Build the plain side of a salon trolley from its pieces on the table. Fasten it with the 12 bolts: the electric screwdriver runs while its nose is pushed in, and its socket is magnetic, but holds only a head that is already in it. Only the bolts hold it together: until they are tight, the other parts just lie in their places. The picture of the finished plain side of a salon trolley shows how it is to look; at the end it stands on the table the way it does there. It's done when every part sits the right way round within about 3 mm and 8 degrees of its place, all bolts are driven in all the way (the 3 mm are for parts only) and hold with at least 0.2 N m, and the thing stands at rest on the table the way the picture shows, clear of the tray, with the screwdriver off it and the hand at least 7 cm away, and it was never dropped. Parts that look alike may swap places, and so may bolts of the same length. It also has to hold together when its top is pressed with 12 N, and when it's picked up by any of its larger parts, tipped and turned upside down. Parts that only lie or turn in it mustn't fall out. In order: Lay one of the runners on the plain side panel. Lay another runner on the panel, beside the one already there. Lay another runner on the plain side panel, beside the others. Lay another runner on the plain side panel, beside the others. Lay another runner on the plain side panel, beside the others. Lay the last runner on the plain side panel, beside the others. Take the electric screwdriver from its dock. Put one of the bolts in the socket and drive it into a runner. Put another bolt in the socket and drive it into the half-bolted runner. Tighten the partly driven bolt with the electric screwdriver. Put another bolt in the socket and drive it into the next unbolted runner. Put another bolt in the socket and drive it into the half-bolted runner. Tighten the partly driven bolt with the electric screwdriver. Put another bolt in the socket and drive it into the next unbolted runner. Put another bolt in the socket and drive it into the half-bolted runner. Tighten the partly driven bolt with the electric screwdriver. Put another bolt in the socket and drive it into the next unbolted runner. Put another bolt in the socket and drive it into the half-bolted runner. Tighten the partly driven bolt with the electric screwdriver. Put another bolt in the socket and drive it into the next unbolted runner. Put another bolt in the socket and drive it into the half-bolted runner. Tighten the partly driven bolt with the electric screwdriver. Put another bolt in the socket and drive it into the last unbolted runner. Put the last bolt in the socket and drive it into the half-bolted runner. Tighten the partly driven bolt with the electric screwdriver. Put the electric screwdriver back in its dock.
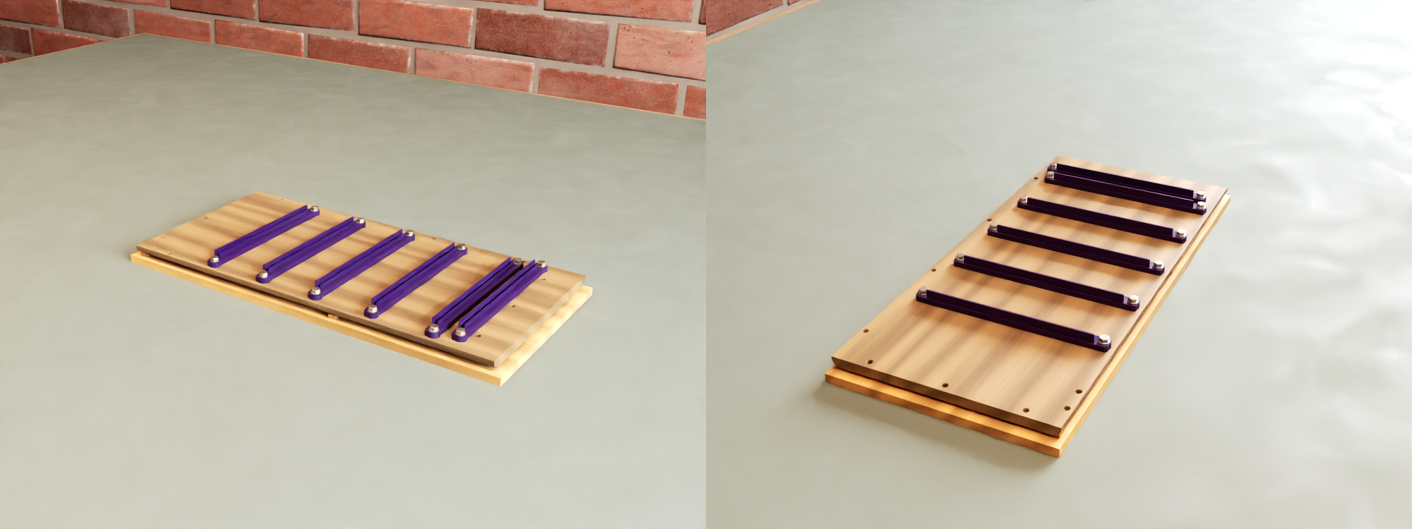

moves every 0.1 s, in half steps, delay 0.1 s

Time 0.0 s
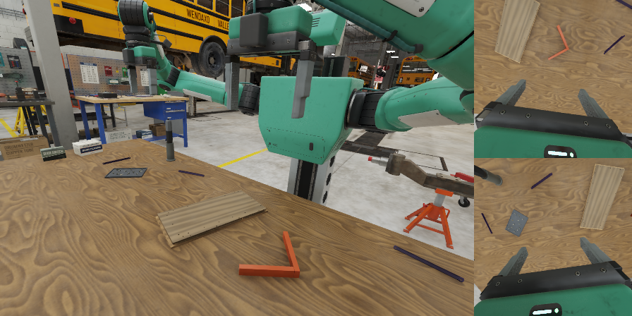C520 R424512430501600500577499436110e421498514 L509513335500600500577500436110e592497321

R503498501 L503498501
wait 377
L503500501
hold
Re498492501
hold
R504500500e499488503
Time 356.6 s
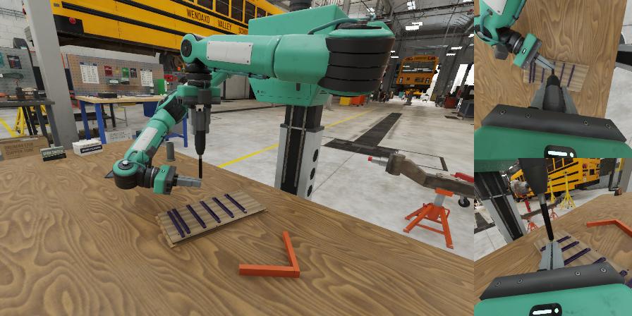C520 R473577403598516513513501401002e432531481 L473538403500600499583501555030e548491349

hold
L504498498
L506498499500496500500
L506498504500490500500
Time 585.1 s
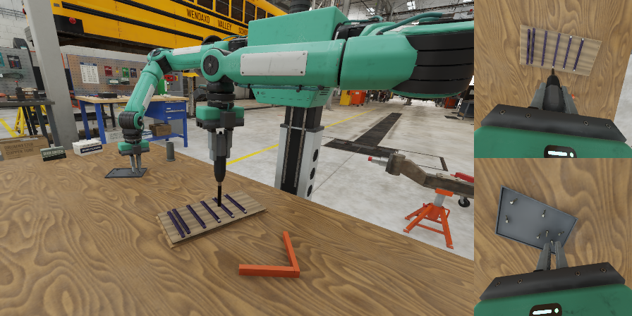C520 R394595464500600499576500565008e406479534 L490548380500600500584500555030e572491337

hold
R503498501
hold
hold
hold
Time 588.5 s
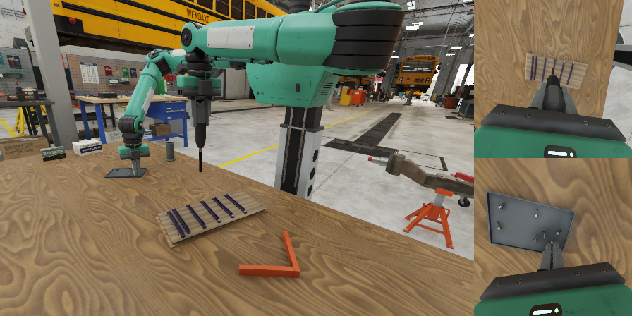C520 R394600463500600500586499552002e406482530 L473531402500600499583501556030e548483347

hold
L503498501
R503496501
R503478501
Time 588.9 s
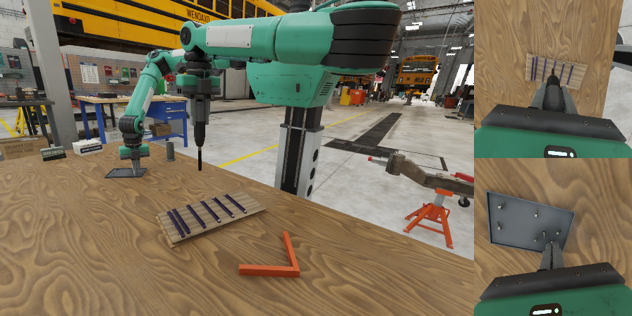C520 R394600463501600500586499552002e406482531 L473531402500600499583501556030e547483347

R507456497499492498500
R521442488500472491500
R535444476499452485500
R545466465499434479500e494492469
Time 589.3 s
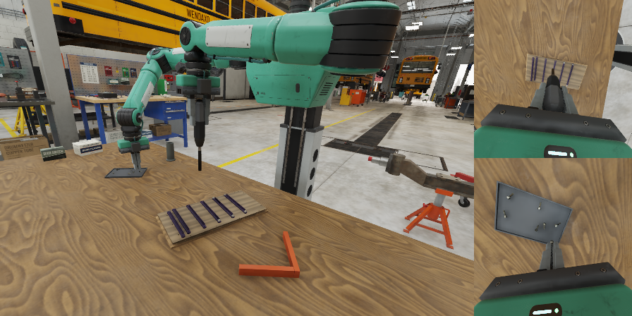C520 R397591461505600500577496564002e406479533 L473531403500600499583501556030e547483347

R552488460494424474500
R556496460492422473500
R557494462487422473500
R557490462482422471500
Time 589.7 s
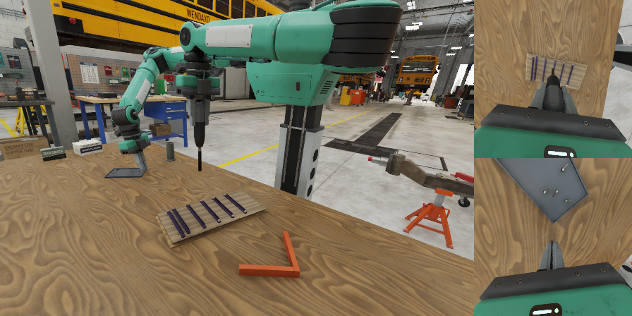C520 R408588452523597503528490595002e405479527 L473531402500600499583501556030e547483347

R555488462477424471500
R555490462475426470500e498522459
R554492461470426470500
R555492462467428469500
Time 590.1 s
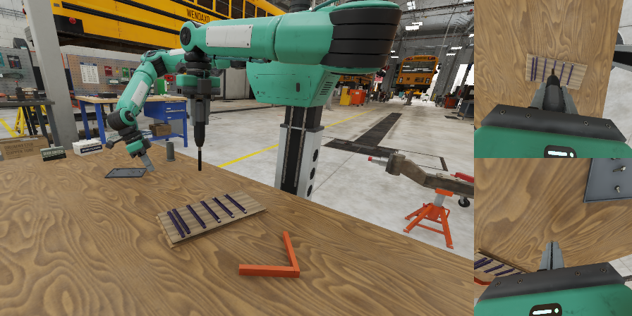C520 R421586443544589506465512593002e405485517 L473531402500600499583501556030e547484347

R556490464463430469500
R557490466458432469500
R556490464456434468500
R555492462454438469500
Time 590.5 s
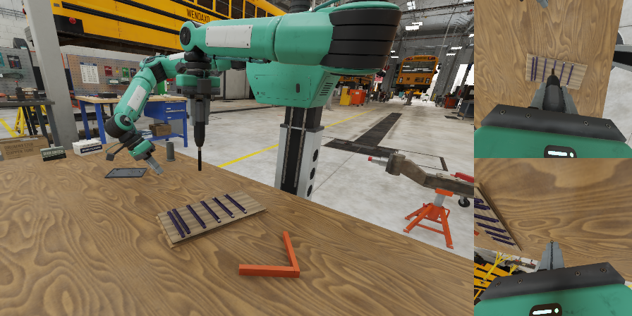C520 R432585435559580507434544561002e405491512 L473531402500600499583501556030e547483347

R553494462451440468500
R551494462449444467500
R553492462446446466500e519542456
R551490462442448466500
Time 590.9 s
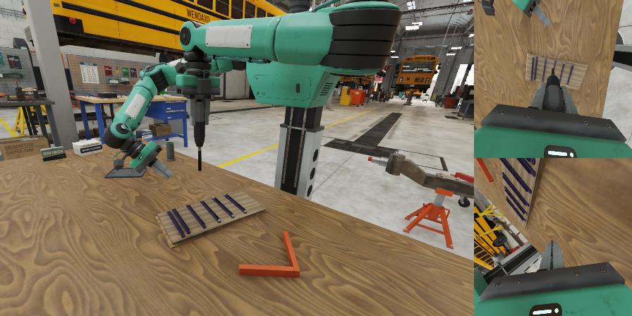C520 R444583426576565510435576499002e409502502 L473531402500600499583501556030e547483347

R553488462439452465500
R553490462439456465500
R553488462437458466500
R553488462433462466500
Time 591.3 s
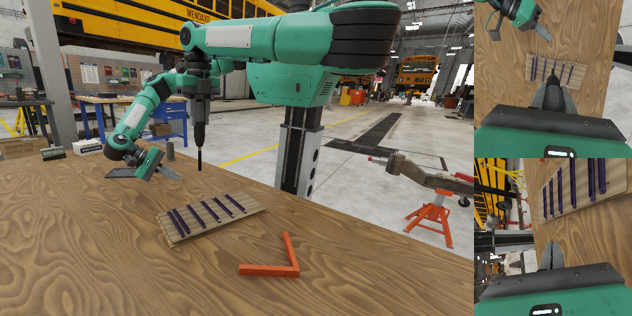C520 R455581417587548511466575443002e415513494 L473531402500600499583501556030e547483347

R553488462432466464500
R553490463430470465500
R553490462430474465500
R551488462431478467500e542540453
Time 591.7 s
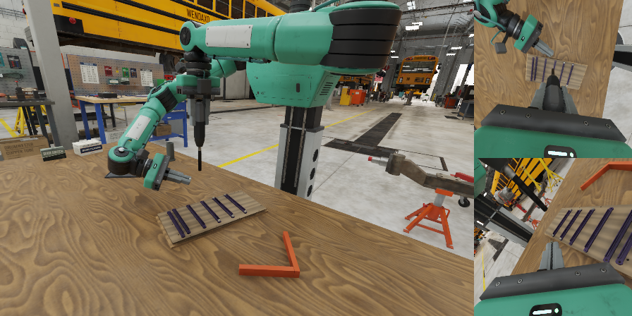C520 R465579409594531512497544410002e421521488 L473531402500600499583501556030e547483347

R545488465439482469500
R533490476456488477500
R521494488472494487500
hold
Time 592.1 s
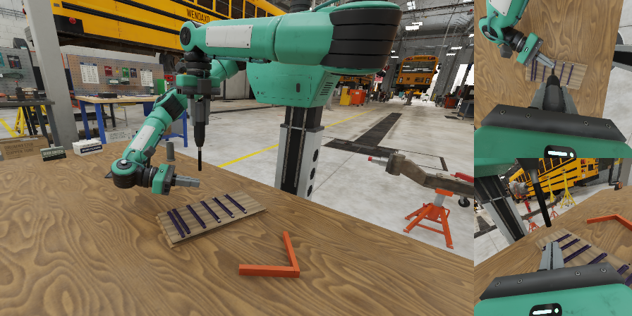C520 R473578402598517513513502401002e430529480 L473531402500600499583501556030e547483347

R503498501497500499500
hold
hold
hold
hold
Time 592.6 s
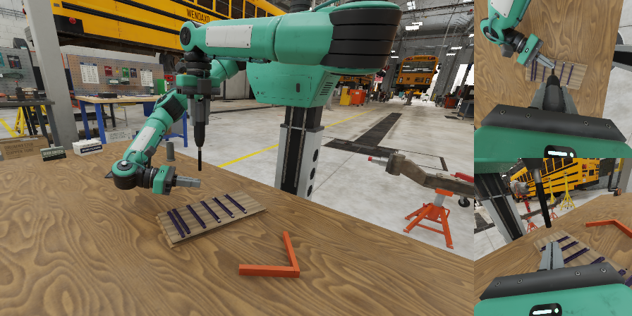C520 R473578402598516513513501401002e430529480 L473531402500600499583501556030e547483347

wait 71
L503502501
L501516502
L501526502
L503526501
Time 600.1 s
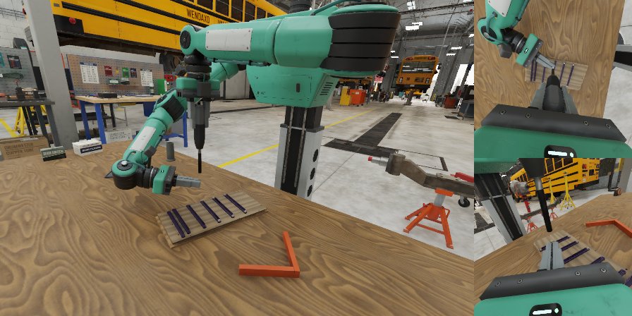C520 R473578402598516513513501401002e430529480 L473535403500600499583501556030e547485347

L504520500
L503512501
L503504501
L502498499
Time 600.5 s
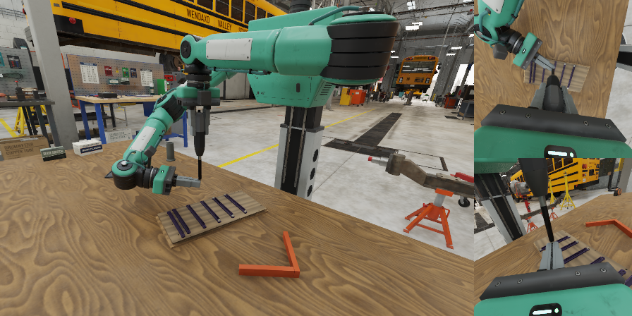C520 R473578402598516513513501401002e430529480 L473538402500600499583501556030e548487347

hold
L504498498
L504498500498496501500
L506498504498490501500
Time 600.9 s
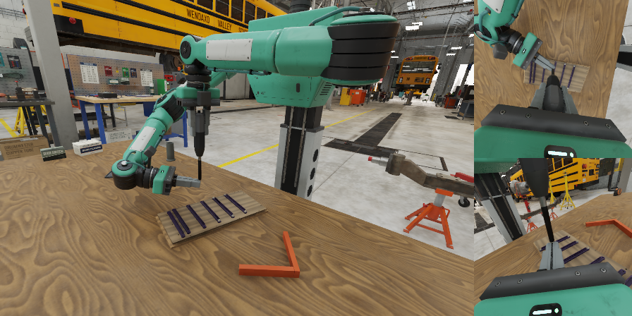C520 R473578402598516513513501401002e430529480 L473539402499600500583501556030e548487347

L504498505499482498500
R503496501 L502498504499472498500
L499498503499466498500
L498496501500462500500
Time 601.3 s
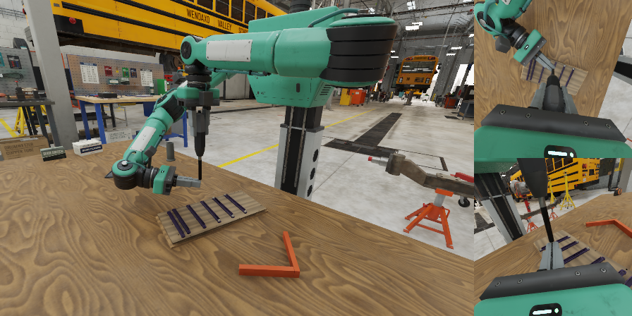C520 R473578402598516513513501401002e430529480 L473539403500600499572501569030e548488348

L499496498500460500500
L501498497501460502500
L504498498501462502500
L504498500498470501500
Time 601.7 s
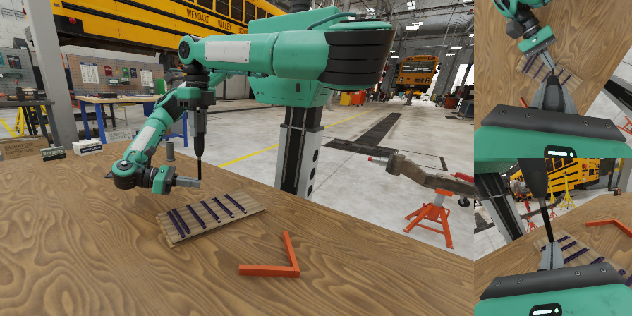C520 R473578402598516513513501401002e430529480 L472538402500600500545500589030e547489348

L504498503498488501500
L504498503498522501500
L503498501500552500500
L503498501500564500500
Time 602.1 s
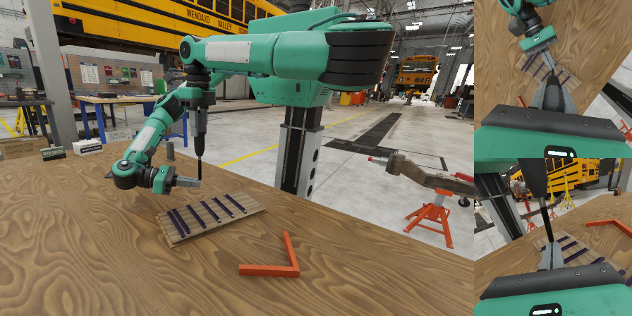C520 R473578402598516513513501401002e430529480 L472538403500600499551501586030e547489348

L503498501500566500500
L503498501500568500500
L503498501500568500500
L505498502500568500500
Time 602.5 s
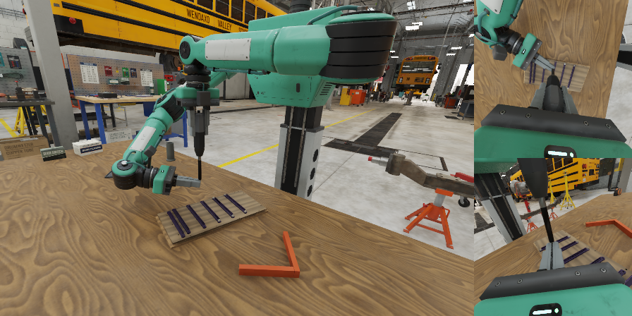C520 R473577402598516513513501401002e430529480 L472539403500600499587500549030e547487348

L505496502500566500500
L505496502500562500500
L504496500500548500500
L504496500502516499500
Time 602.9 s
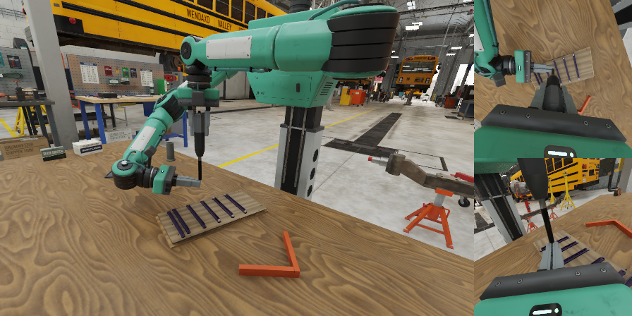C520 R473577402598516513513501401001e430529480 L473539403499600499600501503030e547485347

L502496499500488500500
L503498501500474500500
L503498501500474500500
hold
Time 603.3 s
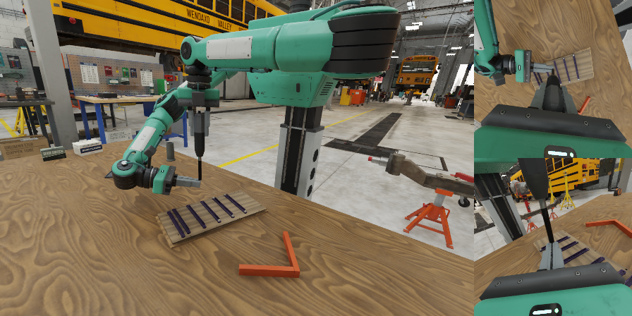C520 R473578402598516513513501401002e430529480 L473539403499600500599501512030e548485347

hold
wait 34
R503498501500500500514
hold
hold
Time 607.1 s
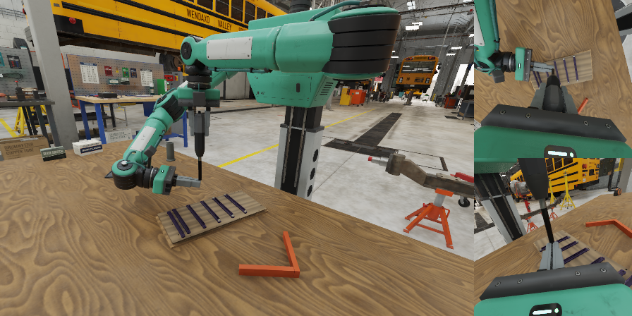C520 R473578402598516513513501401015e430529479 L473539402500600499599501515030e548485347

hold
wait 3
R489496501
R471494499
R464502489497500512500 L502506504500490500500
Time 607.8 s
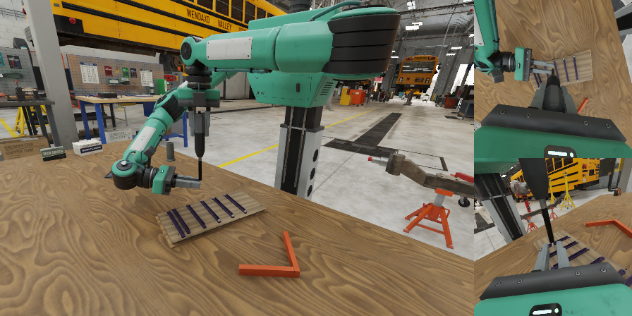C520 R471577402598516513513501401016e430529479 L473539403500600499599500515030e548485347

R466516476495500531500 L501522506500476500500
R479528470494500543500 L501540511500462500500
R493536468493500550495 L500552513500450500500
R500538467492500553500 L502548513500454500500
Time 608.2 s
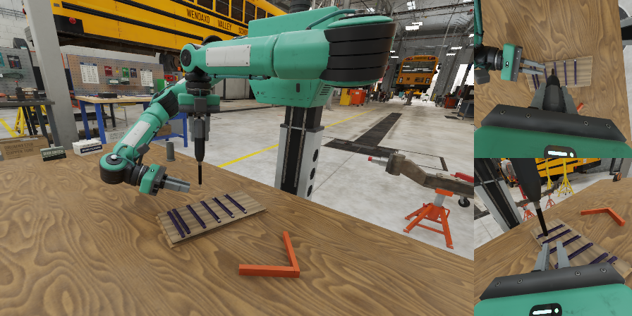C520 R465581398593535512513500401016e428524476 L473544404500600499595500532030e547489348

R501536469492500553497 L503532510500468500500
R500536478493500541500 L503514505500482500500
R500536487494500525500 L504502503
R501532493497500512500
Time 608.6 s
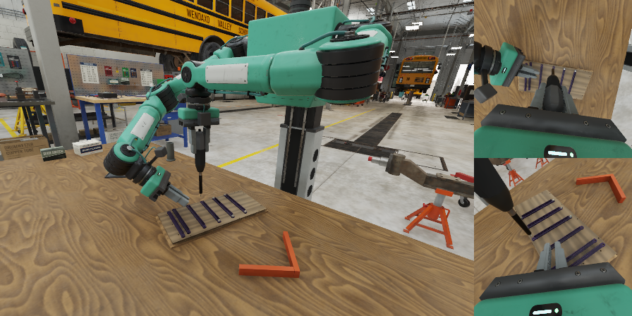C520 R464591391573568510513500401009e426519472 L473553406500600500583500555030e547495350

R502524499500500504500
R501514502
hold
hold
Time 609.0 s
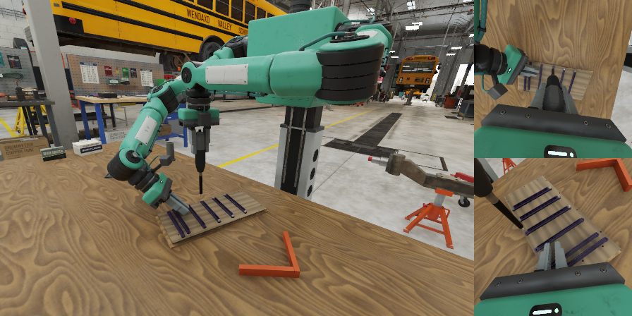C520 R464595390571570509513500401009e427520471 L472553406500600500583500555030e547494350

hold
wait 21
L503498501
L503502501
L504506503
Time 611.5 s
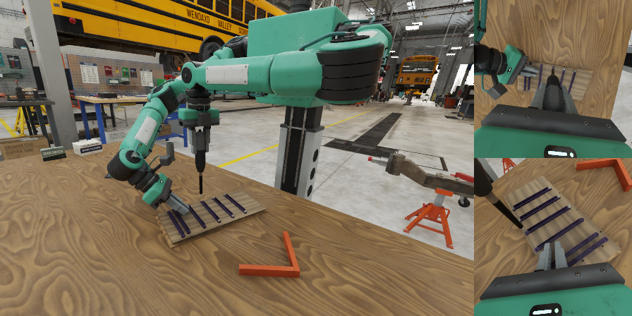C520 R464595390571570509513500401009e427520471 L473553406500600500583500555030e547495350

L504506503
L504506503
L502506504
L502506504
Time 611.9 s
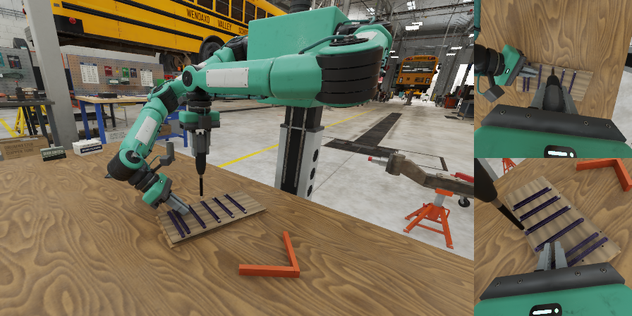C520 R464595390571570509513500401009e427520471 L473555406500600500583500555030e547496350

L503506501
L504506500
L504504498
L503504501
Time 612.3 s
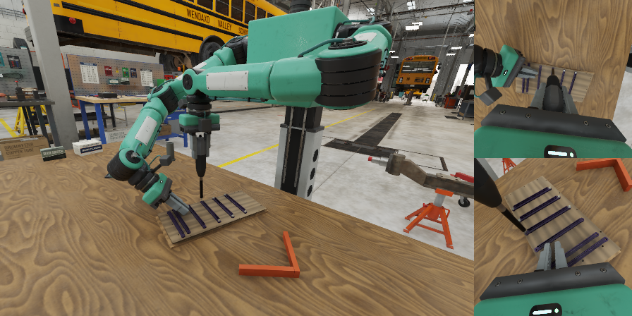C520 R464595390571570509513500401009e427520471 L473557406500600500583500555030e547497351

L501504502
L501502502
L502500499
L501498497
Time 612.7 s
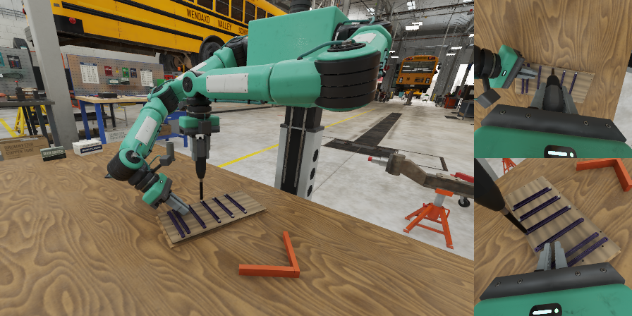C520 R464595390571570509513500401009e427520471 L473559406500600500583500555030e547497351

L500498500
hold
L503500501
L502500499
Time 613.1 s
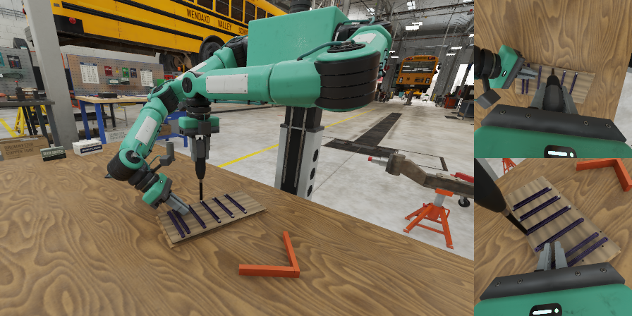C520 R464595390571570509513500401009e427520471 L472559406500600500583500555030e547498351

L502500499
R503498501 L503496501
hold
hold
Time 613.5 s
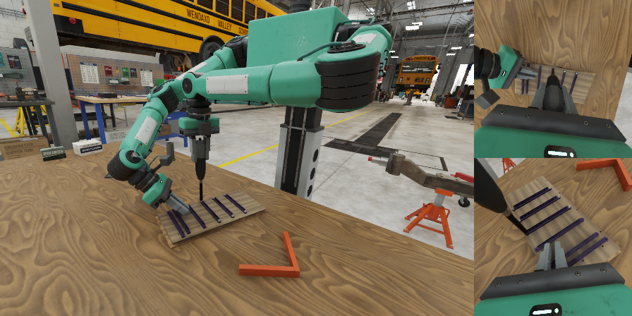C520 R464595390571570509513500401009e427520471 L473559406500600500583500555030e547498351

hold
hold
hold
hold
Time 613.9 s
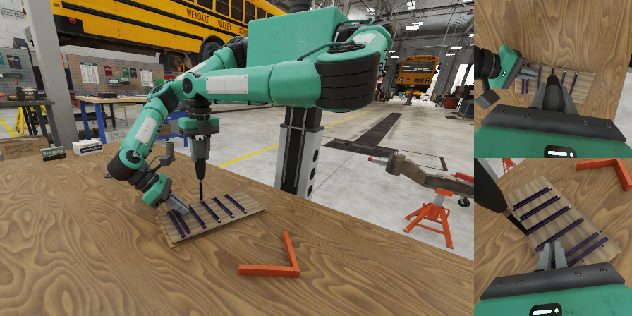C520 R464595390571570509513500401009e427520471 L473559406500600500583500555030e547498351

hold
hold
hold
hold
